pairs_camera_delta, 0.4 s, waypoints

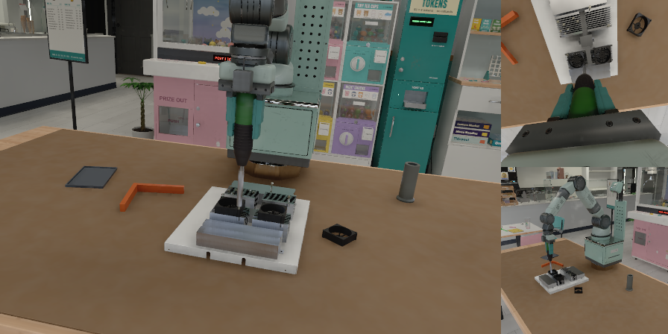R -12 -70 767, -7 94 33, 98 13 -18, 37. Camera 428, 7 -94 -33

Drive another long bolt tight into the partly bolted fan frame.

position x=+0 y=+4 z=+1 rotation rx=+0.0 ry=-0.1 rz=+0.3 grip=-37
